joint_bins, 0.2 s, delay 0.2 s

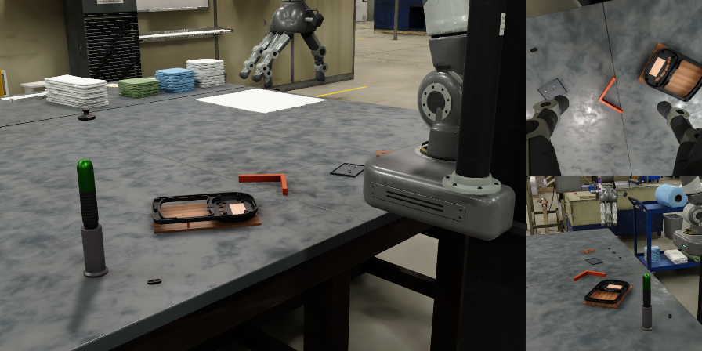R joints 9 9 3 103 -24 81 -107, 535 -57 323, 0 0 -100, 22 98 0, 131, tips 0 -79 176, 30 124 157, 0 75 178, -30 124 157. Torso joints 705. Base. Camera -512 1049 542, 69 -66 -30, -69 -72 -1

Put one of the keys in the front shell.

133 131 118 138 136 113 170 173 128 131 128 128 128 128 128 122 128 128 128 128 128 128 128 128
